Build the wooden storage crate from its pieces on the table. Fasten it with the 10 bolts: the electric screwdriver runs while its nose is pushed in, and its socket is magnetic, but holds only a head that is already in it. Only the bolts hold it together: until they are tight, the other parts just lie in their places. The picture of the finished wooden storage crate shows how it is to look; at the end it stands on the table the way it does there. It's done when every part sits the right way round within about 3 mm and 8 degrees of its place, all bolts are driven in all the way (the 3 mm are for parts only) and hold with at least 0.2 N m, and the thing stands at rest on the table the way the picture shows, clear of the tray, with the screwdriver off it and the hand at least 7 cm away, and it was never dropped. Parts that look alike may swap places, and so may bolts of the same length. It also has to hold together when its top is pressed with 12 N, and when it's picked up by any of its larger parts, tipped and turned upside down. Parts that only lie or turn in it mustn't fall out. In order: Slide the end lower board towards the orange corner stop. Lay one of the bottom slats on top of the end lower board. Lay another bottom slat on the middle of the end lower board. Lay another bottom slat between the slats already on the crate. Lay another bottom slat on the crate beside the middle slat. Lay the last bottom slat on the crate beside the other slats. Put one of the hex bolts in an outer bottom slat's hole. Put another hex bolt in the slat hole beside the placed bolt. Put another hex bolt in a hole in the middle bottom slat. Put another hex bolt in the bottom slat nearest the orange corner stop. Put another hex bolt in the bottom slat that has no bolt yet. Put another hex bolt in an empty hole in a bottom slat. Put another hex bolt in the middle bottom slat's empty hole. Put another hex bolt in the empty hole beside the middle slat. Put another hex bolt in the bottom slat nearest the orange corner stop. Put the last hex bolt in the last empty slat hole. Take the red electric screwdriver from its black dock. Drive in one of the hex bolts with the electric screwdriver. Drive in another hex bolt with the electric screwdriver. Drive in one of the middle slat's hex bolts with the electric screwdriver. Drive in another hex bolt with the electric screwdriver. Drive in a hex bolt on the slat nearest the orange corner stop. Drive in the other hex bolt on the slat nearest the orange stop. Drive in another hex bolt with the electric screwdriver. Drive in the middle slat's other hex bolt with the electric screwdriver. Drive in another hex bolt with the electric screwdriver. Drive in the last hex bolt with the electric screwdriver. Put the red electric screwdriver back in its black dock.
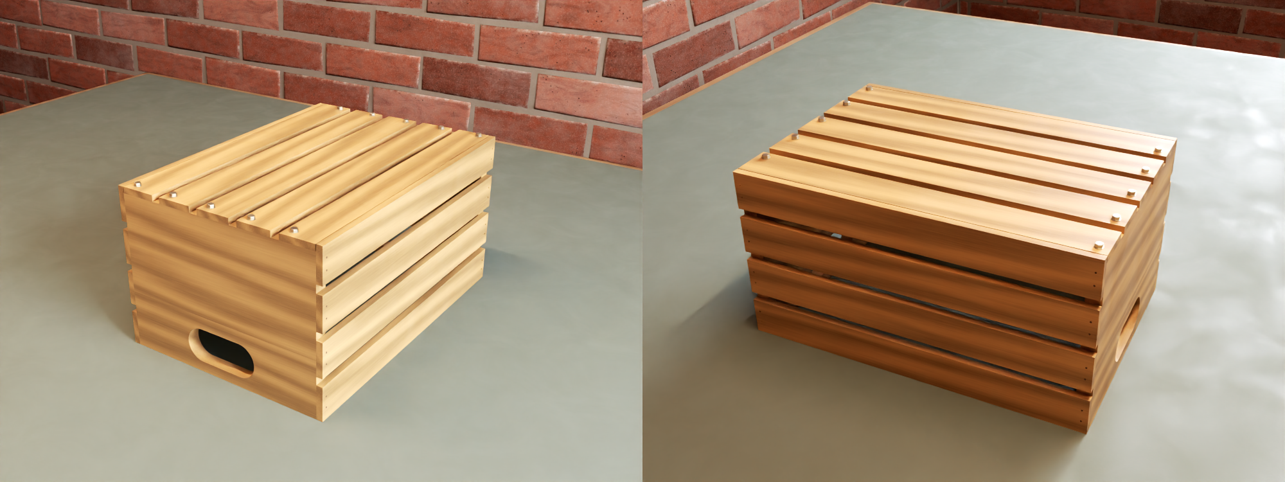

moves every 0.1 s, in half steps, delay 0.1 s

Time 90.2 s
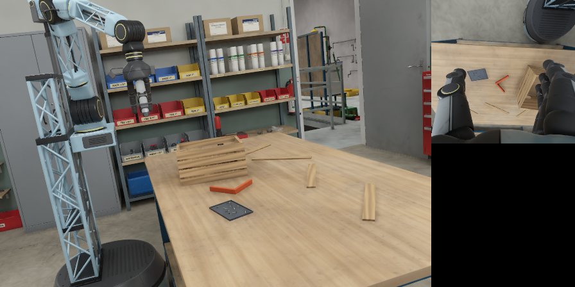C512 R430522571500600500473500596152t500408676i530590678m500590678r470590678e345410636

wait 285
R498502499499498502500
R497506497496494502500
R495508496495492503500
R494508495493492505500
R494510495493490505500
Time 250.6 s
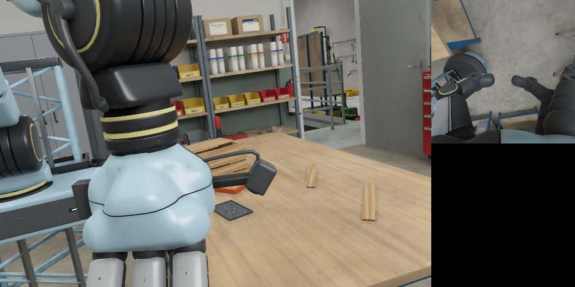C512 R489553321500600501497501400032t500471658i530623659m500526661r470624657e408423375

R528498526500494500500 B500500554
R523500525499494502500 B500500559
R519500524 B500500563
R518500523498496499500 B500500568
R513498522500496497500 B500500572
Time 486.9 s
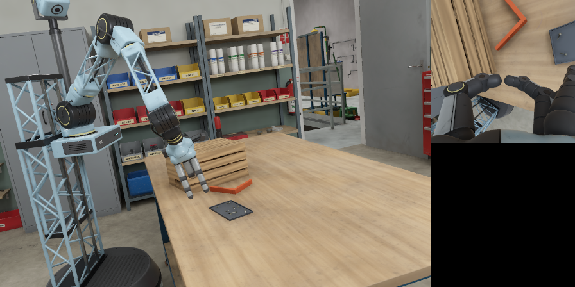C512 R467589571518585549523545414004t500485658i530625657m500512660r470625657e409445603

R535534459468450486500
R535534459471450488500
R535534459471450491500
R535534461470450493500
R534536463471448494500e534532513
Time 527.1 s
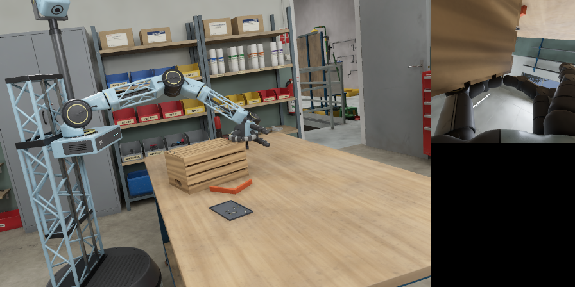C512 R521577637474511404597505475000t500487658i530615665m500509660r470615665e442504712

hold
hold
hold
hold
hold
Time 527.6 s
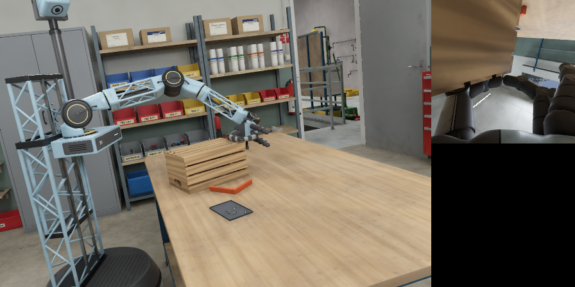C512 R521577637474511404597505475000t500487658i530615665m500509660r470615665e442504712

hold
hold
Rm500498499
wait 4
Rt500501500m500499500
Rt500499500m500501500
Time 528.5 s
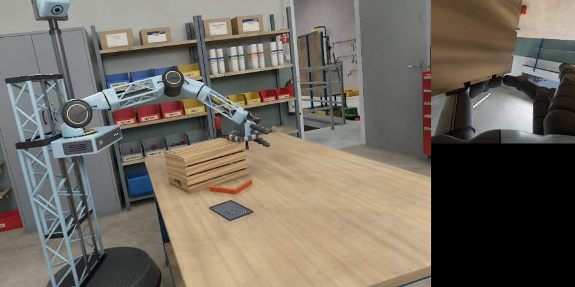C512 R521577637474511404597505475000t500487658i530615665m500509660r470615665e442504712

hold
Rt500498500m500502500
Rt500496500i500504497m500505500r500504497
Rt500497500i500507495r500507495
Ri500508494r500508494
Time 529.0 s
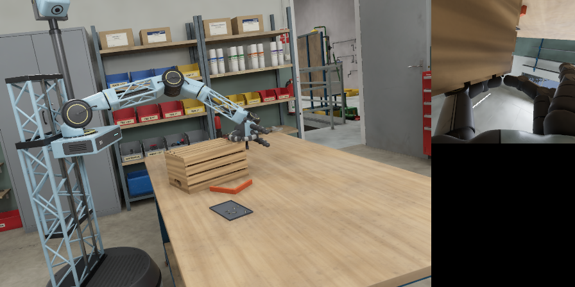C512 R521577637474511404597505475004t500485658i530617663m500512660r470616664e442504712

Ri500505495r500506495
hold
Ri500502498
Ri500503497r500503497
Ri500503497
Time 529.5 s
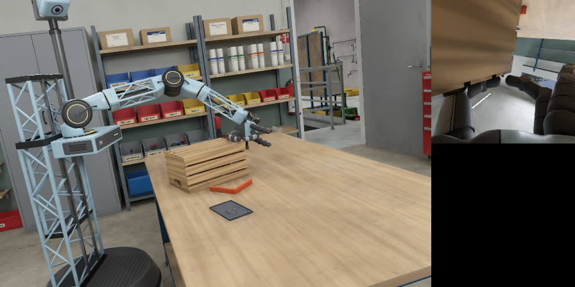C512 R521577637474511404597505475008t500483658i530620661m500515660r470622659e442504712

Ri500505496
Ri500503497
hold
Ri500505496
Ri500503497
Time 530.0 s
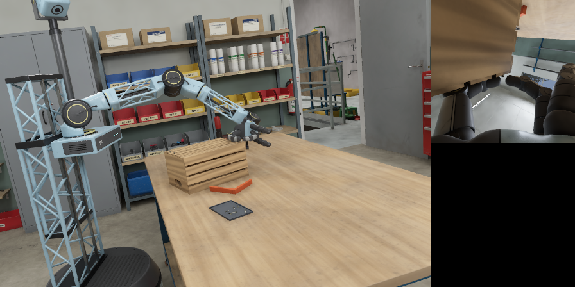C512 R521577637474511404597505475008t500483658i530619662m500515660r470622659e442504712

hold
Ri500505496
Ri500503497
hold
Ri500505496
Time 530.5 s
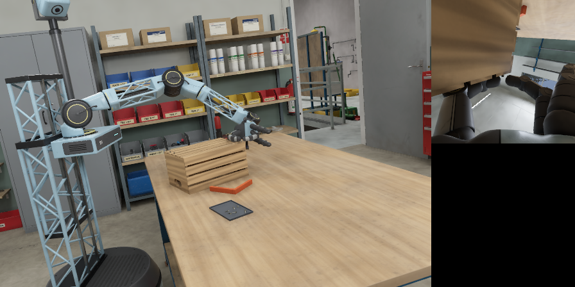C512 R521577637474511404597505475008t500483658i530619662m500515660r470622659e442504712

Ri500503497
hold
Ri500505496
Ri500505496
Ri500508493
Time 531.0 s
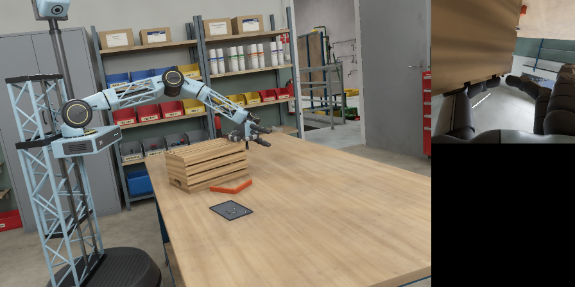C512 R521577637474511404597505475008t500483658i530621661m500515660r470622659e442504712

Ri500504496
hold
hold
R500496500501500498500
R499480502502500491500
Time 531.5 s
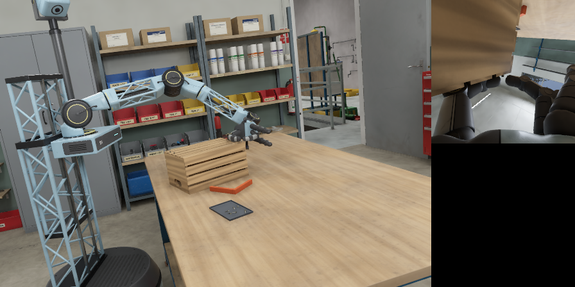C512 R521576637474512404597505475008t500483658i530625657m500515660r470622659e442504712

R500460503504502480500t500502500m500498500r500502498
R501450493507506467500i500498502m500498499r500501499e491436492
R501450480508508457500i500495505m500498499r500499500
R500458463510510451500i500494505m500498499r500499501
R499468455512514445500i500501499m500500501r500505496
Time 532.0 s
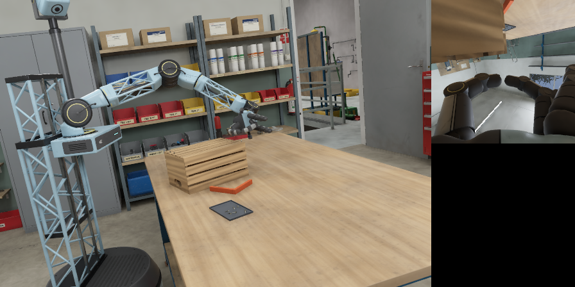C512 R521566634475525406592476469004t500485658i530621660m500513659r470619662e439488711

R497478445514516443500m500500501r500505496
R495486438512518445500r500505496
R494492435512520445500r500503497
R494500432514522446500i500501499
R491504427514524449500r500502498
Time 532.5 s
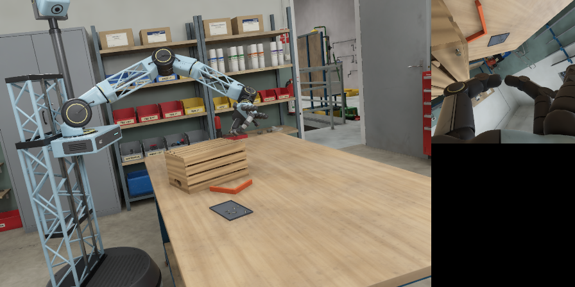C512 R520563619477545414566442452004t500485658i530624657m500513660r470623659e437476705

R491508427514526449500r500504497
R492512425514530449500
R492514423516532450500r500502498
R492516420516532453500
R492518420516534456500
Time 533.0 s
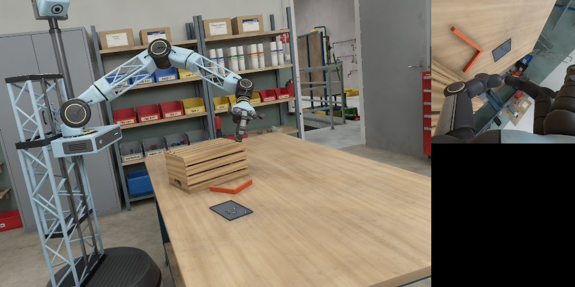C512 R517567597481567428514429431004t500485658i530624657m500513660r470625657e438466690

R493522421516536456500
R492526420518538457500e501480425
R492528420518540460500
R490530419517540462500
R492532420518542463500
